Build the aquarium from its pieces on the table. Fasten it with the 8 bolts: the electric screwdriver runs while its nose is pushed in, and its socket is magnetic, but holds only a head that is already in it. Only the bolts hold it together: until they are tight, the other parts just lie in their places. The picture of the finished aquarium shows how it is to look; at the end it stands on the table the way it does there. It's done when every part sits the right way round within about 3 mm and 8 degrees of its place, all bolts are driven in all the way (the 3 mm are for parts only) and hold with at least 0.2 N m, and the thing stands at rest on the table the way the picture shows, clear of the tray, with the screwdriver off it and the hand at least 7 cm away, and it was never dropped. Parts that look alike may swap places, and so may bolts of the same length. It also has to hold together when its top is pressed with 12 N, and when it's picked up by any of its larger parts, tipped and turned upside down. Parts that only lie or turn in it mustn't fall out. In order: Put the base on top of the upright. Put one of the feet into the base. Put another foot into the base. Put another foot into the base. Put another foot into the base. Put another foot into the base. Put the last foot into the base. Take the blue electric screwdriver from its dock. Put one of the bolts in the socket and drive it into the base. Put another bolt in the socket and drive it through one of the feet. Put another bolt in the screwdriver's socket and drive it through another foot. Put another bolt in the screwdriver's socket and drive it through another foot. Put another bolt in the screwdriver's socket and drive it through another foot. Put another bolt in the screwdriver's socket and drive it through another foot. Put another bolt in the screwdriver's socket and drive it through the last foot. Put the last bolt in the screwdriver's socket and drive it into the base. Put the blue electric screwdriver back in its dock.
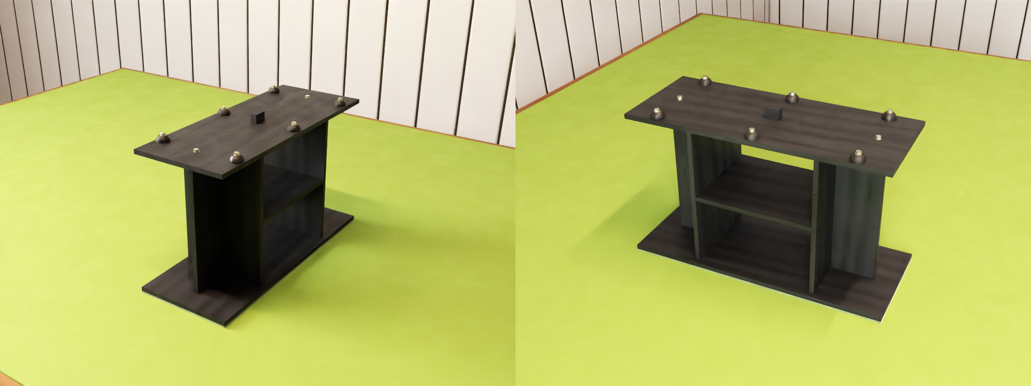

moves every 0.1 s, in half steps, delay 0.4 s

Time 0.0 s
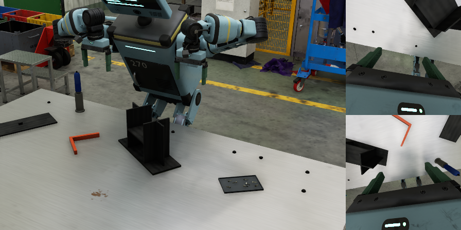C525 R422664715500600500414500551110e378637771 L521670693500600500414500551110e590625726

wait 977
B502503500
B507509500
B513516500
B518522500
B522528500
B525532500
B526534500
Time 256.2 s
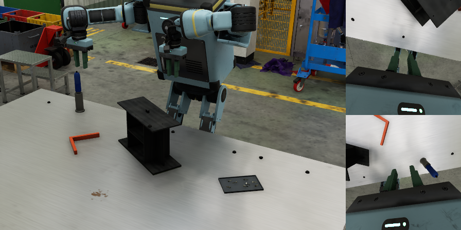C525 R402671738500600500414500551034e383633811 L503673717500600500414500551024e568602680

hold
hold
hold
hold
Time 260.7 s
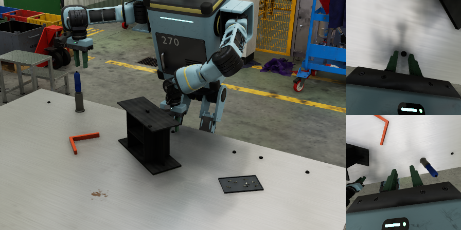C525 R402671739500600500414500551034e383633812 L504739719500600499414501551028e556643680

L500504500
L500504500
L500504500
L500506502
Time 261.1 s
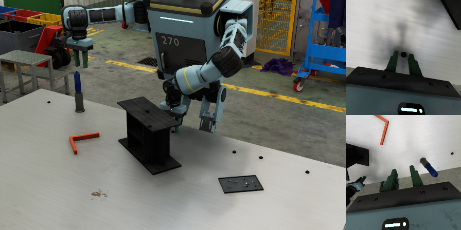C525 R402671739500600500414500551034e383633812 L503740719500600499414501551028e555644680

hold
L500504500
L500504500
L500500500
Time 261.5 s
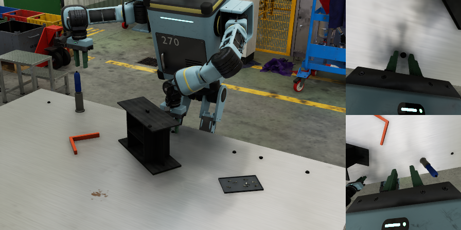C525 R402671739500600500414500551034e383633812 L503741719500600499414501551028e555645680

hold
hold
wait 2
L500500500500500500497
hold
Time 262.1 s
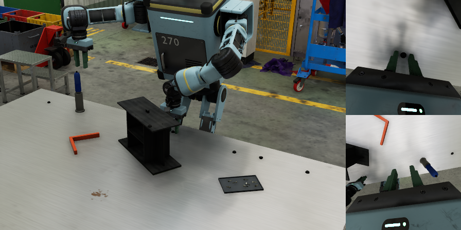C525 R402671739500600500414500551034e383633812 L503742719500600500414501551028e555645680

L500500500500500500497
hold
L500500500500500500497
hold
L500500500500500500497
hold
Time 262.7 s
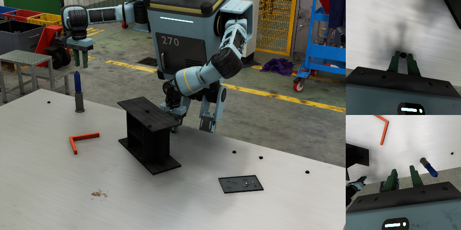C525 R402671739500600500414500551034e383633812 L503742719500600500414501551022e555645680

L500500500500500500497
hold
hold
hold
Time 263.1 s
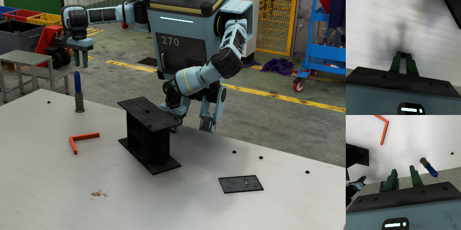C525 R402671739500600500414500551034e383633812 L503742719500600500414501551016e555645680

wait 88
L500496500
L500476500
L499450496
L491424487
L483406477e508432490
L477404466
L471406459
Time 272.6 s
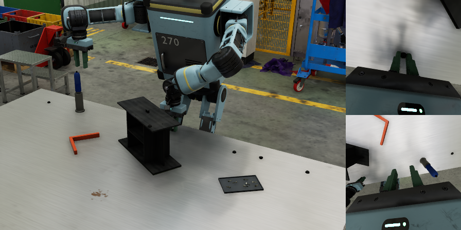C525 R402671739500600500414500551034e383633812 L503736719500600499414501551016e556642679

L471410455
L468408453e508442500
L469410455
L466410452
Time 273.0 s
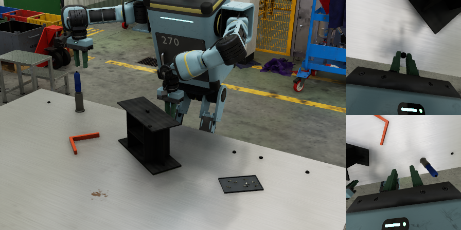C525 R402670739500600500414500551034e383633812 L499718713500600499414500551016e558631678

L462418444
L456428435e487466507
L451454426
L442474416
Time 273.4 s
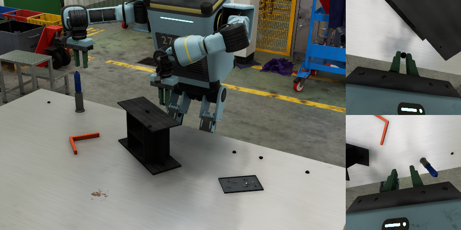C525 R402671739500600500414500551034e383633812 L492696702500600500414500551016e561617678

L440488412
L437494411e444514513
L437500411
L445508419
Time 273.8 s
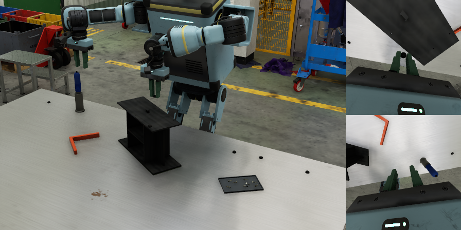C525 R402671739500600500414500551034e383634812 L481685686500600500414500551016e556614679

L462526444
L480534469
L491532487
L497522496
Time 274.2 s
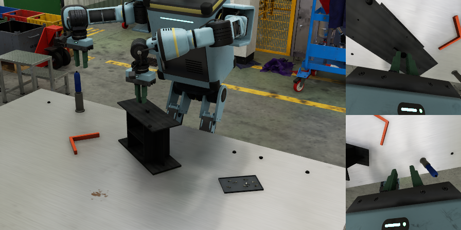C525 R402671739500600500414500551034e383633812 L468685668501600501414500551016e543618682

L500516500
L500510500
L500506500
L500504500
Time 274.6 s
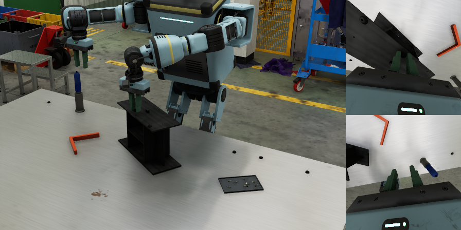C525 R402670739500600500414500551034e383633812 L466691664501600500414500551016e539623684

hold
hold
hold
hold
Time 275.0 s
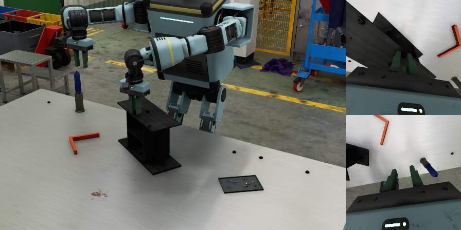C525 R402670739500600500414500551034e383633812 L466692664500600500414500551016e539624684

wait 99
L500502500
L500504498
L502504498
L502504500
L500504500
L500504500
hold
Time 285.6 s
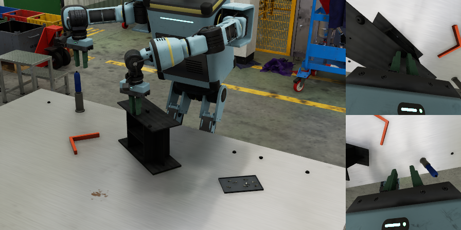C525 R402671739500600500414500551034e383633812 L466693664500600500414500551016e539624684

L500504500
L500504500
L500504500
L500504500
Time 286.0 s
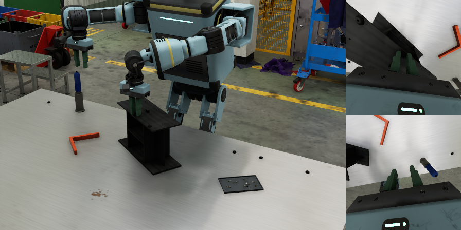C525 R402671739500600500414500551034e383633812 L466694664500600500414500551016e539625684

hold
L500500500
hold
hold
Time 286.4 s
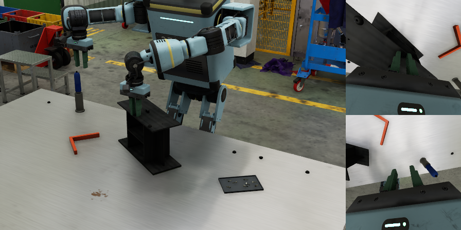C525 R402670739500600500414500551034e383633812 L466694664500600500414500551016e539625684

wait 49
L500500500500500500508
hold
hold
hold
L500500500500500500504
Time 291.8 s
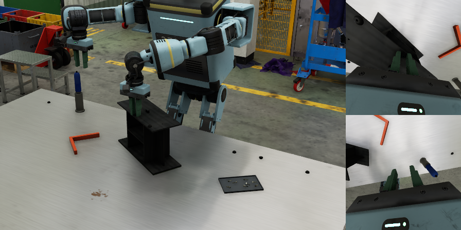C525 R402671739500600500414500551034e383633812 L466694664500600500414500551021e539625684

L500484500
L502462500
L529454494
L569464488
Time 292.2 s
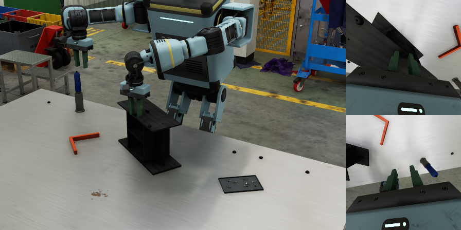C525 R402671739500600500414500551034e383633812 L466694664500600500414500551028e539625684

L600482482e600476470
L606498481
L609508482
L611510482e606498489
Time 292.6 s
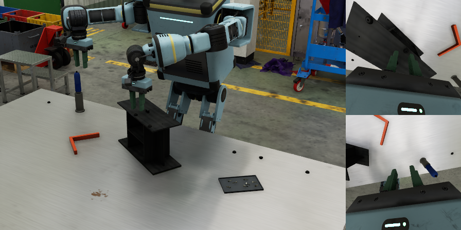C525 R401671739500600500414500551034e383633812 L473686663500600500414501551028e547620681

L610510480
L608510480
L609512482
L606508481e593500514
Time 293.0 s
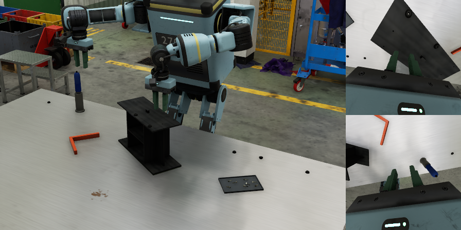C525 R401671739500600500414500551034e383633812 L496687659500600500414500551028e570618676

L606508481
L606508481
L608510480
L608514478
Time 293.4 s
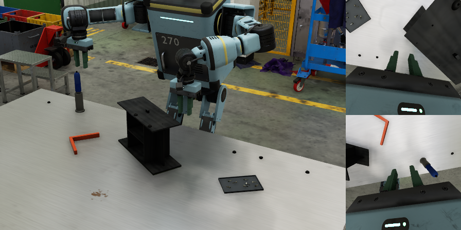C525 R402671739500600500414500551034e383633812 L520689654500600500414500551028e592619678

L608520478e575510536
L604526479
L602532482
L600540482
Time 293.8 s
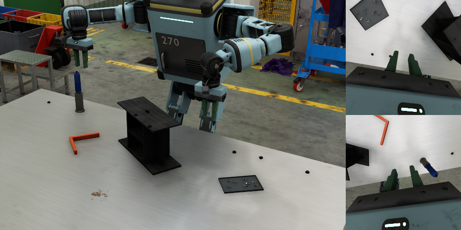C525 R402670739500600500414500551034e383633812 L540691651500600500414500551028e606621683

L600544482
L598544480
L600542480
L600542482
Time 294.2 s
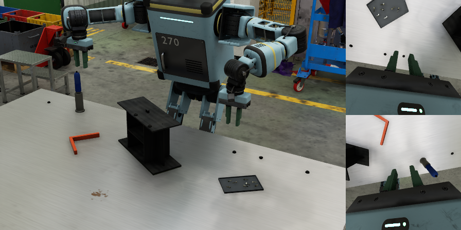C525 R402671739500600500414500551034e383633812 L566698646500600500414500551028e624625693

L600542482
L602544482
L600544482
L599544484
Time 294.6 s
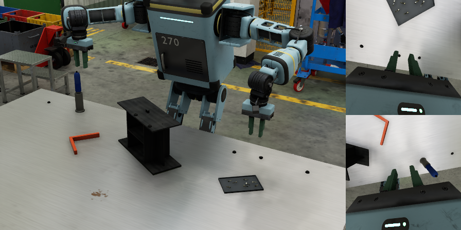C525 R402671739500600500414500551034e383633812 L587707642500600500414500551028e632629700

L599544484
L599542484e497504496
L595548483
L588556482
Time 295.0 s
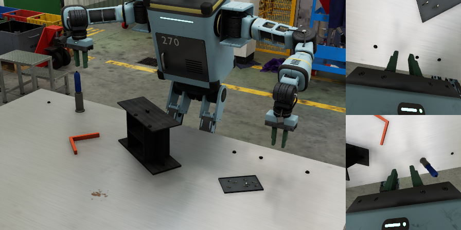C525 R402671739500600500414500551034e383633812 L609717638500600501414500551028e636631703

L565560489
L529552494
L508540498
L502528500
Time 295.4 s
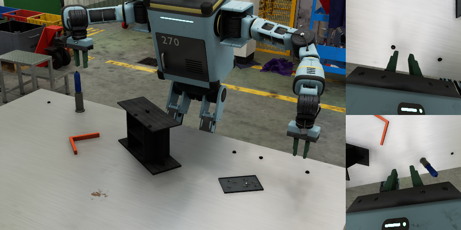C525 R402671739500600500414500551034e383633812 L630728635500600501414499551028e633634701

L500516500
L498510500
L500506500
L500504500
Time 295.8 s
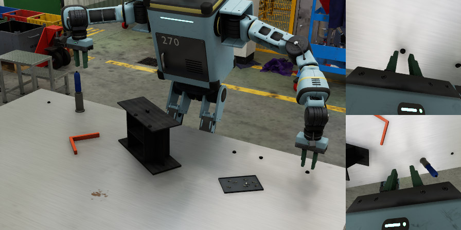C525 R402671739500600500414500551034e383633812 L634737634500600500414500551028e629638697

L500502498
hold
hold
hold
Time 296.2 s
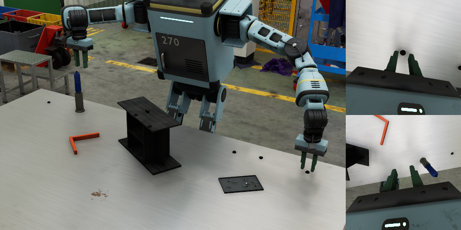C525 R402671739500600500414500551034e383633812 L634739634500600500414500551028e628639697

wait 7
L500504500
hold
L500504500
L500504500
L500506500
